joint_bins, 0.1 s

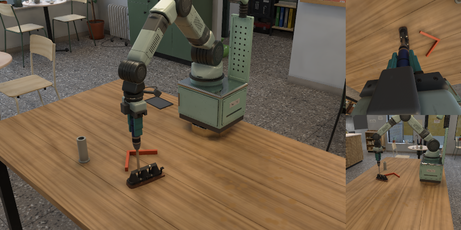R joints -10 40 0 90 -1 48 24, 531 69 232, 2 0 -100, -22 -98 -1, 31. Camera 1294 986 883, -65 -62 -45, -69 73 -1

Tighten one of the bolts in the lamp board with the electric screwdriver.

128 128 128 128 128 128 128 0
